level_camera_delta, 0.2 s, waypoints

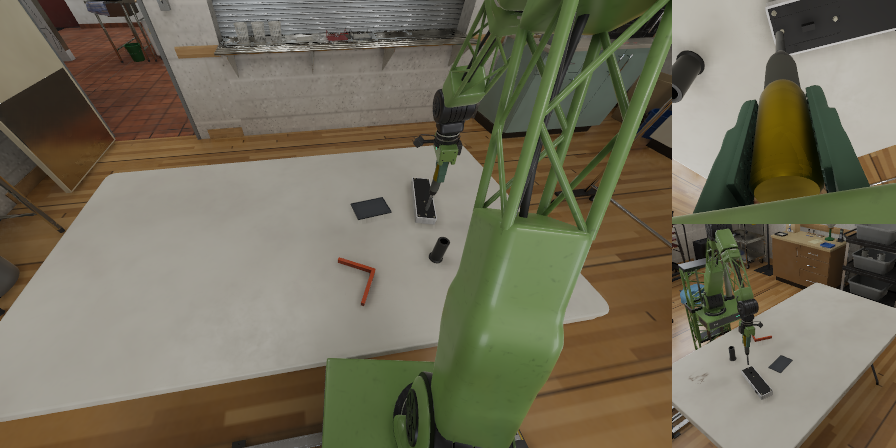R 348 529 689, 14 99 -1, 11 0 99, 34. Base. Head 2 48. Camera 747, 0 74 67, 100 0 0

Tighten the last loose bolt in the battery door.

R487507509494507490466 B500500500
